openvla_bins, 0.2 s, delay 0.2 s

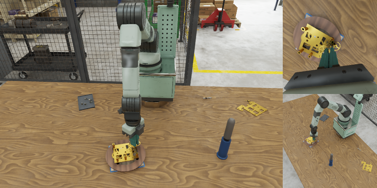R -31 221 986, 3 83 56, 63 -45 63, 6. Camera 806, -3 -82 -57

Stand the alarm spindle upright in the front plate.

128 121 124 128 128 127 109
